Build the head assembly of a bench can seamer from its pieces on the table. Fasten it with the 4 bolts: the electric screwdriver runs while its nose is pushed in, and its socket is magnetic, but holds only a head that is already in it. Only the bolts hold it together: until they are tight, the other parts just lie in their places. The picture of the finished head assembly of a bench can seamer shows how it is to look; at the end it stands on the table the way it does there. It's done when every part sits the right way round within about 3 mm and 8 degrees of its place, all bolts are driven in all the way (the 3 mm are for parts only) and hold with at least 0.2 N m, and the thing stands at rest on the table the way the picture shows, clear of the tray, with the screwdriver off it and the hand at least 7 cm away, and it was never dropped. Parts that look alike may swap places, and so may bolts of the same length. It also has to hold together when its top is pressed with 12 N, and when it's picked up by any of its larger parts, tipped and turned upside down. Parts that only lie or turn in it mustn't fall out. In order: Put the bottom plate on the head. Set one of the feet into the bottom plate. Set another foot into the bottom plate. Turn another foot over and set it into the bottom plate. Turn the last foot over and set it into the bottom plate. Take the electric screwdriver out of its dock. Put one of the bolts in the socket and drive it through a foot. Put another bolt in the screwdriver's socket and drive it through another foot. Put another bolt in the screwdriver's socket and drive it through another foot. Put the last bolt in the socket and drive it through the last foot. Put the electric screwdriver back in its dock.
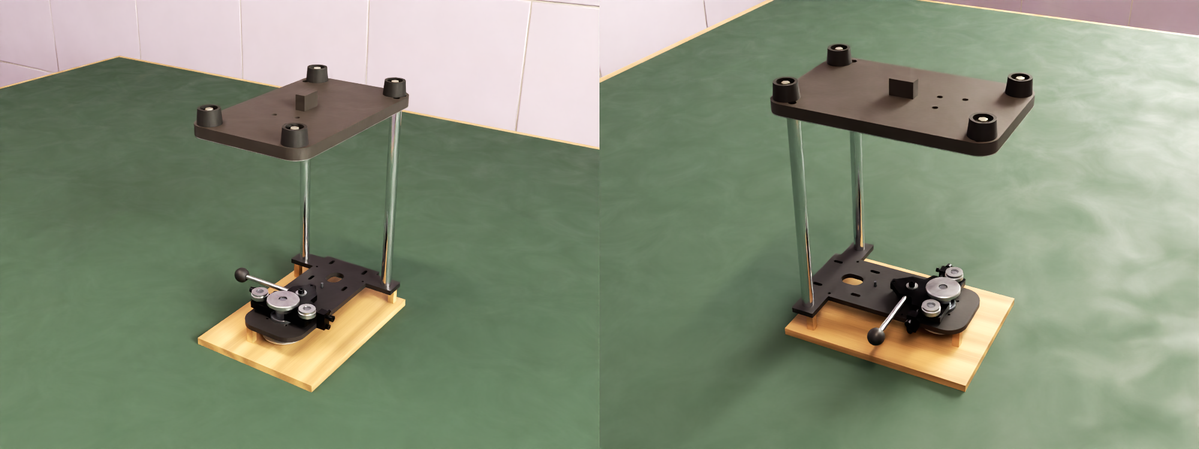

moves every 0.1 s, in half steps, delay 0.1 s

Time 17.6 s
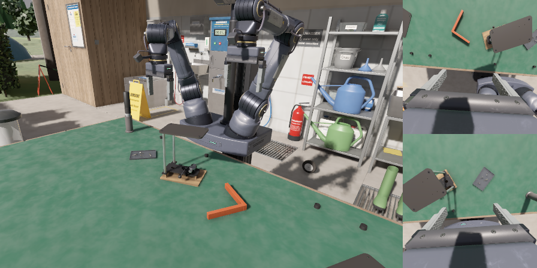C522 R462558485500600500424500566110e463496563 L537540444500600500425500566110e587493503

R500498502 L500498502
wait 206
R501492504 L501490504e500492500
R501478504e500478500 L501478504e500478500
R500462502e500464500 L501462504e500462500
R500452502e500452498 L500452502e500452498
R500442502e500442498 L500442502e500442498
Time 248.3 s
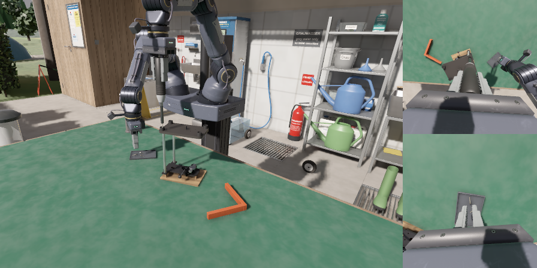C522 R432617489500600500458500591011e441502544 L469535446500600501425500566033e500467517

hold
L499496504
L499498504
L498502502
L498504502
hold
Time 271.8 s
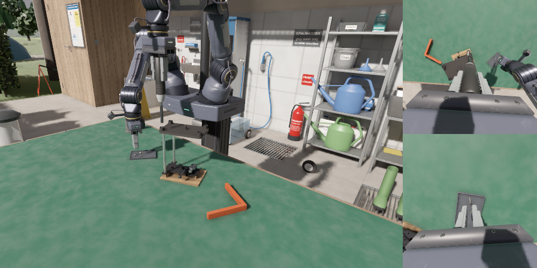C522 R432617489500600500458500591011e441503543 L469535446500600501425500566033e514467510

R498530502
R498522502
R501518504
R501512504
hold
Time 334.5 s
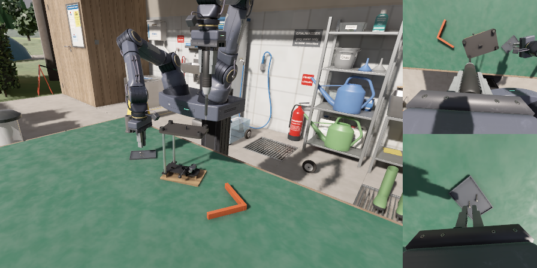C522 R438617492501600501463501407011e418508549 L508529454500600501425499566033e542459523

hold
hold
hold
hold
hold
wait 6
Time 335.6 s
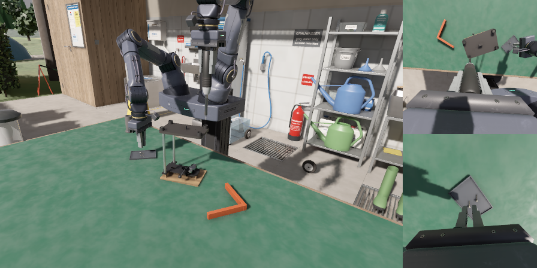C522 R438617492501600501463501407011e418508549 L508529454500600501425499566033e542459523

hold
hold
hold
hold
hold
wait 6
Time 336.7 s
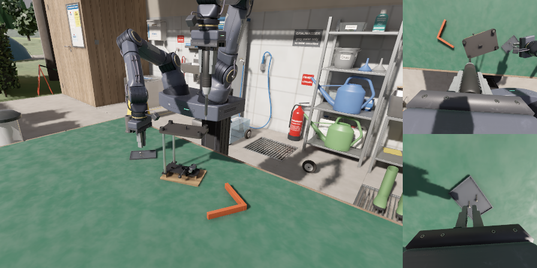C522 R438617492501600501463501407011e418508549 L508529454500600501425499566033e542459523

hold
hold
hold
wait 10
L500498502
L500500502
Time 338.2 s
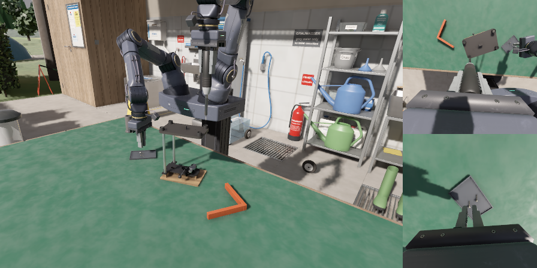C522 R438617492501600501463501407011e418508549 L508529454500600501425499566033e542459523

L500502502
L499504504
L499504504
L500502502
L500502502
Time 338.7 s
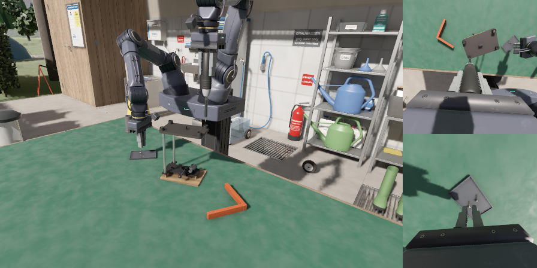C522 R438617492501600501463501407011e418508549 L508531454500600501425499566033e541459523

L500502502
L501502504
L501502504
L500502502
L500502502
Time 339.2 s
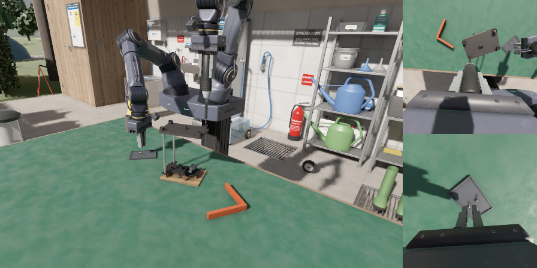C522 R438617492501600501463501407011e418508549 L508532453500600501425499566033e541460523

L498502502
L499502504
L501502504
L500502502
L500502502
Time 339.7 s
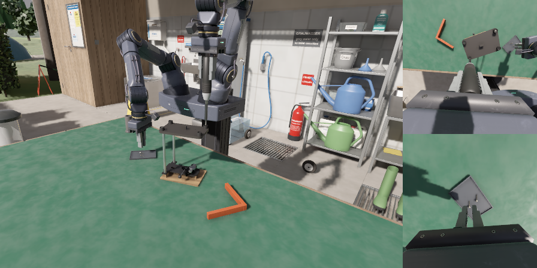C522 R438617492501600501463501407011e418508549 L508534453500600501425499566033e541460522

L500502502
L501502504
L501502504
L500502502
L500502502
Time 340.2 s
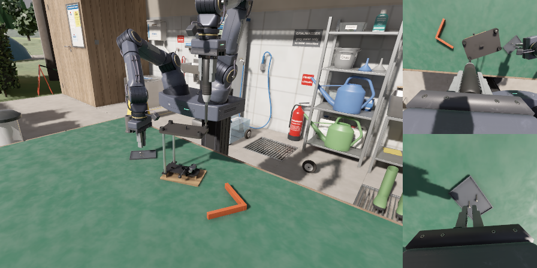C522 R438617492501600501463501407011e418508549 L508536453500600501425499566033e541460522

L498502502
L499502504
L500502502
L500502502
L500504502
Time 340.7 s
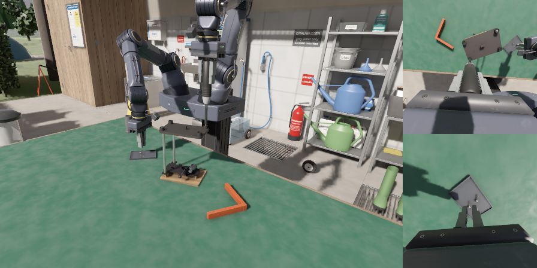C522 R438617492501600501463501407011e418508549 L508537453500600501425499566033e540460521

L501504504
L501496504
hold
hold
hold
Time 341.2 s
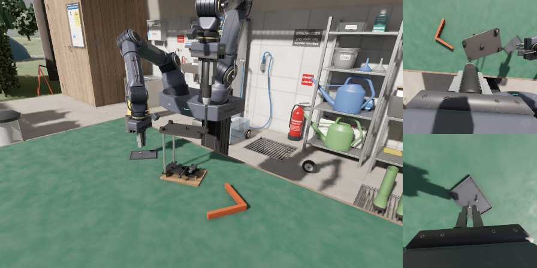C522 R438617492501600501463501407011e418508549 L508538453500600501425499566033e540460521

hold
hold
hold
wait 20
L498500502
L498506502
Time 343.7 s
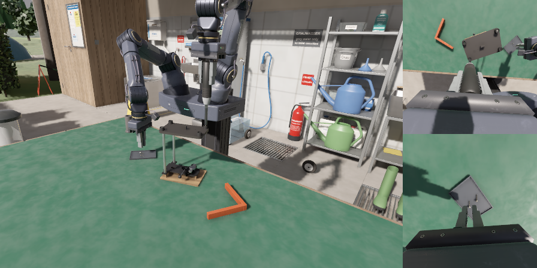C522 R438617492501600501463501407011e418508549 L508538453500600501425499566033e540460521

L500512502
L501512504
hold
hold
hold
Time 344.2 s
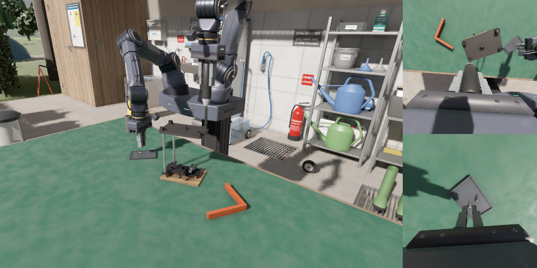C522 R438617492501600501463501407011e418508549 L508539453500600501425499566033e540460521

hold
hold
hold
L500506502
hold
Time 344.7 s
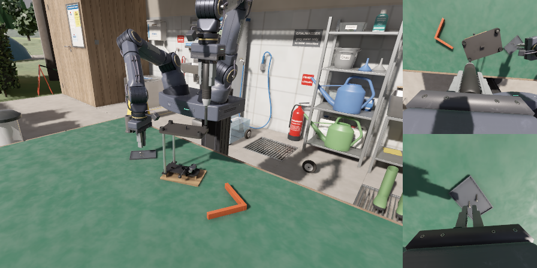C522 R438617492501600501463501407011e418508549 L508539453500600501425499566033e540460521

hold
L501506504
hold
L501506504
hold
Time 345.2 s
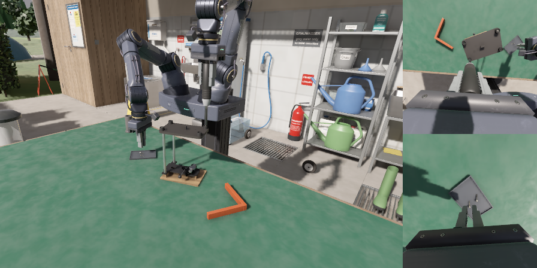C522 R438617492501600501463501407011e418508549 L508539453500600501425499566033e540460521

L500506502
hold
L500508502
hold
L501506504
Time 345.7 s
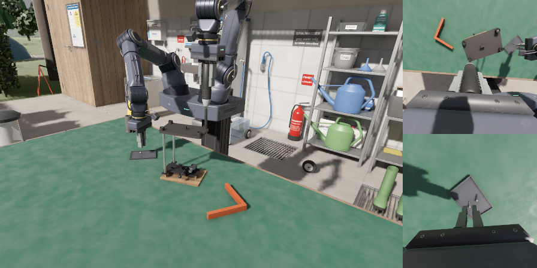C522 R438617492501600501463501407011e418508549 L508539453500600502425499566033e540460521

hold
hold
hold
L500506502
hold
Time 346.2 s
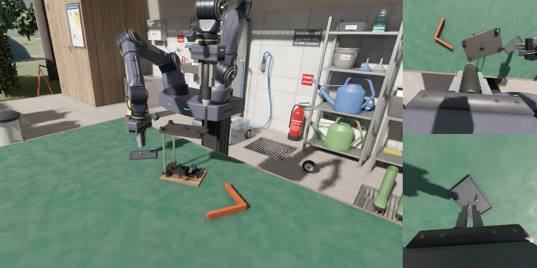C522 R438617492501600501463501407011e418508549 L508539453500600501425499566033e540460521

L500508502
hold
L501506504
hold
hold
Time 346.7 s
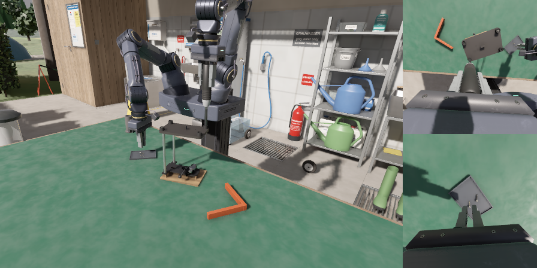C522 R438617492501600501463501407011e418508549 L508540453500600502425499566033e540460521

hold
L500506502
L500508502
hold
hold
